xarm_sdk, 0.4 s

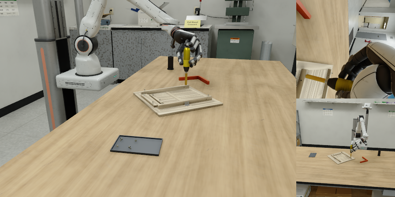R 682 -100 907, 0 -80 -59, 100 -1 1, 24, tips 20 42 176, 33 89 178, 8 87 178, -14 61 80, -31 59 72. Base. Camera 857 -1341 1167, -28 90 -34, 96 29 -1
arm.set_servo_cartesian([681.7, -100.2, 906.8, 179.4, 53.6, 89.2])
arm.set_gripper_position(151)
arm.move_thumb(20.4, 42.0, 176.5)
arm.move_index(33.3, 88.7, 177.6)
arm.move_middle(8.1, 86.5, 177.6)
arm.move_ring(-14.4, 61.1, 79.7)
arm.move_little(-31.2, 59.2, 72.5)
base.move(0.0, 0.0, 0.0)

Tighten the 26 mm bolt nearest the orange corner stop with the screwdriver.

arm.set_servo_cartesian([680.6, -101.1, 902.3, 179.8, 53.5, 89.4])
arm.set_gripper_position(55)
arm.move_thumb(27.7, 78.3, 163.6)
arm.move_index(30.8, 71.8, 171.7)
arm.move_middle(8.1, 70.4, 170.8)
arm.move_ring(-14.6, 61.4, 79.4)
arm.move_little(-30.2, 58.9, 73.2)
base.move(-0.1, 0.1, 0.0)
